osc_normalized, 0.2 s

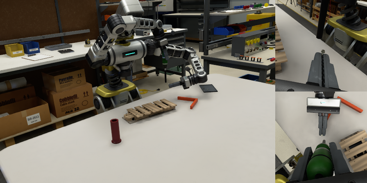R 279 149 1046, 12 24 -96, 91 -42 0, 31. L 291 173 855, -64 -73 -23, -74 67 -7, 2. Base. Camera 1396 -961 1398, -74 58 -34, 63 77 -7

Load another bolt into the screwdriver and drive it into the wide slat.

[0.000, 0.000, 0.000, 0.000, 0.000, 0.000, 0.62, -0.010, -0.064, 0.016, -0.003, 0.103, 0.036, 1.00, 0.000, 0.000, 0.000]
